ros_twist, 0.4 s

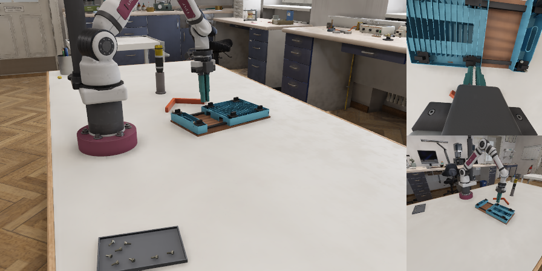R 373 149 819, 2 -10 -99, -98 -22 1, 6. Camera -106 -1009 1186, 35 86 -38, 93 -38 0

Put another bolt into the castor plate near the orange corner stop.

twist: {linear: {x: 0.001, y: 0.000, z: -0.003}, angular: {x: 0.00, y: 0.00, z: 0.00}}
gripper: {position: 0.004}
